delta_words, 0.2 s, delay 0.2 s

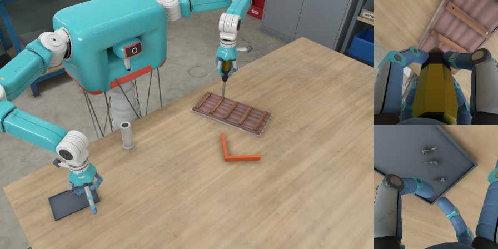R -326 873 624, 0 100 0, 90 0 43, 12, tips 0 -13 111, 93 0 111, 0 13 111, -96 0 109. L 161 743 1129, 0 100 -1, 72 -1 -69, 26, tips 0 21 120, 21 0 121, 0 -18 120, -19 0 120. Base. Camera 903, 0 68 73, 100 0 0

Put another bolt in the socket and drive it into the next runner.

R right 0t500501500i503500497m500500500r500500500 L down 5 tipaway 0 close 15t500476485i462505471m500533475r536505471
